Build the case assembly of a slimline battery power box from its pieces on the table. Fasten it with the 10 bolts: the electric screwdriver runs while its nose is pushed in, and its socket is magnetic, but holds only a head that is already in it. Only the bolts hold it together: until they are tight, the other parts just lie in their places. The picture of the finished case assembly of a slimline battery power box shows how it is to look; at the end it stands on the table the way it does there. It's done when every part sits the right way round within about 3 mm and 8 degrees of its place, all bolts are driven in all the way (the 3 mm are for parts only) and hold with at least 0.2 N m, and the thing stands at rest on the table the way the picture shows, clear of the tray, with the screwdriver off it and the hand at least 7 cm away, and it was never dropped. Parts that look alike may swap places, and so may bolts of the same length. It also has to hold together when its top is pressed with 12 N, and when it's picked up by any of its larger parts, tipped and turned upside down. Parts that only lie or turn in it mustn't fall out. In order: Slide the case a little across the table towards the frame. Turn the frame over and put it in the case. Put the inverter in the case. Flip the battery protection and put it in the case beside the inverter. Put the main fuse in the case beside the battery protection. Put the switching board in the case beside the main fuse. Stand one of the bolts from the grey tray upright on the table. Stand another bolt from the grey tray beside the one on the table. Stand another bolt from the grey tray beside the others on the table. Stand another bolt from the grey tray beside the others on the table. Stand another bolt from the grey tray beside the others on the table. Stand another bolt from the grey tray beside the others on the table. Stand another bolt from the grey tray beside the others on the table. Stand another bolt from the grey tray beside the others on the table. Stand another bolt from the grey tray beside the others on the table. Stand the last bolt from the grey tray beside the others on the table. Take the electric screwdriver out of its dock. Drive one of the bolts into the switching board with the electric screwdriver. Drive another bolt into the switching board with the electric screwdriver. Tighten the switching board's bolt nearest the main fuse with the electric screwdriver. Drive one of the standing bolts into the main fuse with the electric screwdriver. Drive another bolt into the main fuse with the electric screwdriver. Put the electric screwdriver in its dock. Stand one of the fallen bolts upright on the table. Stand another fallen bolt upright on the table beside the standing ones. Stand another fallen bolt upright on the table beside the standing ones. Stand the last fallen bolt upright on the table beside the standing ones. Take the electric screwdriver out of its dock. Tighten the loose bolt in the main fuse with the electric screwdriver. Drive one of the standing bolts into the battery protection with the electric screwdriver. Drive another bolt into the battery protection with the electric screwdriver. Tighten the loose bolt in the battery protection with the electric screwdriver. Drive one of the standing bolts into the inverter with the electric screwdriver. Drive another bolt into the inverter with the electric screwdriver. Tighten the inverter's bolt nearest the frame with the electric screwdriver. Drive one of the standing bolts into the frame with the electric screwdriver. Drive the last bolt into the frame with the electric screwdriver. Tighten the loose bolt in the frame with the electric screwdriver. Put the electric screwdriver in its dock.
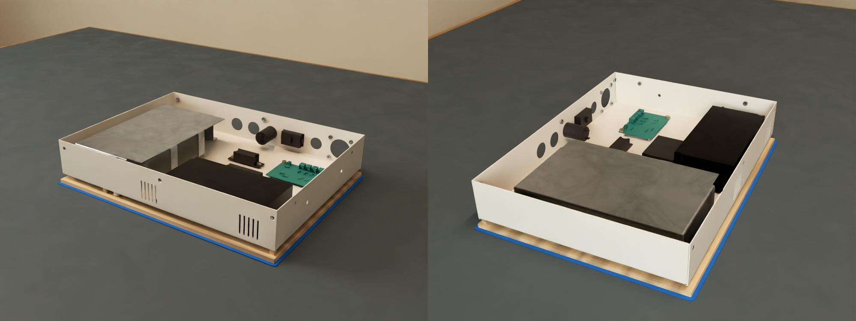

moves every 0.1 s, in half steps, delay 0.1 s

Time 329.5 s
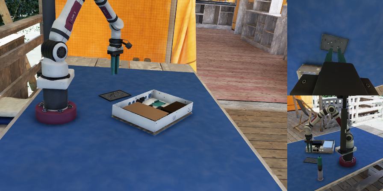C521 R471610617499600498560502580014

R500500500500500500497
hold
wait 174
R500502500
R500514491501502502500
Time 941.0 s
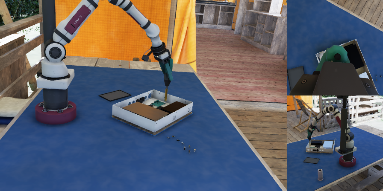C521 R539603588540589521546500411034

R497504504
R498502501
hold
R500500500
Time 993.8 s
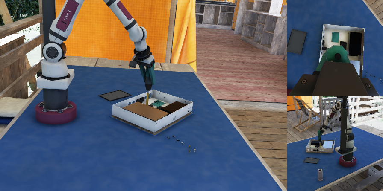C521 R516602568527589536580500440034

hold
hold
hold
hold
hold
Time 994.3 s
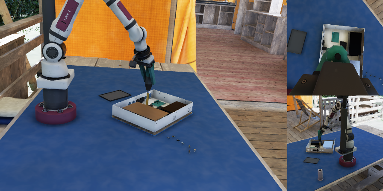C521 R516602568527589536580500440034

hold
hold
hold
hold
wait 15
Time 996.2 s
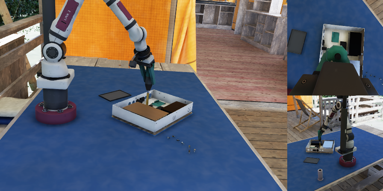C521 R516602568527589536580500440034

hold
hold
hold
hold
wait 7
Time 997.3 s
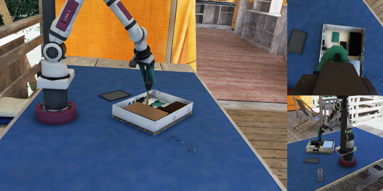C521 R516602568527589536580500440034

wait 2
R502504499
R503512501
R503510501
R500504500
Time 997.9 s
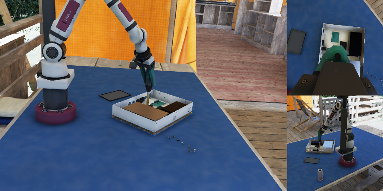C521 R516604568527589536580500440034

R500500500
R500500500
R500502500
hold
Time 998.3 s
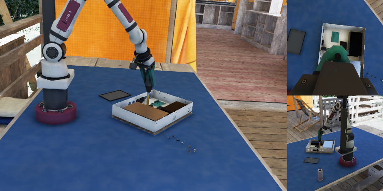C521 R516604568527589536580500440034

R500500500
hold
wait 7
R497500499
hold
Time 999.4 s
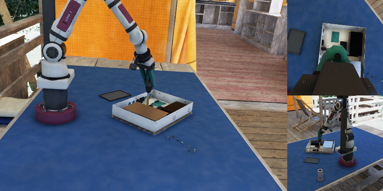C521 R516605568527589536580500440034

R497500499
R497502499
hold
R499502498
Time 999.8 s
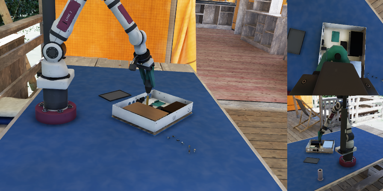C521 R516606568527589536580500440034

hold
hold
hold
hold
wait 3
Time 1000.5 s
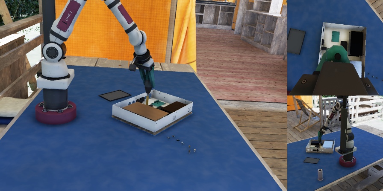C521 R516606568527589536580501440034

hold
hold
R500502500
hold
R500504500
R501506502
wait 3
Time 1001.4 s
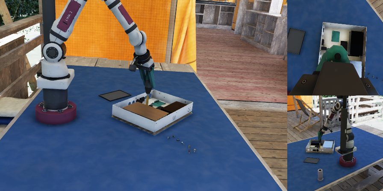C521 R516606568527589536580500440034

R500504500
hold
hold
hold
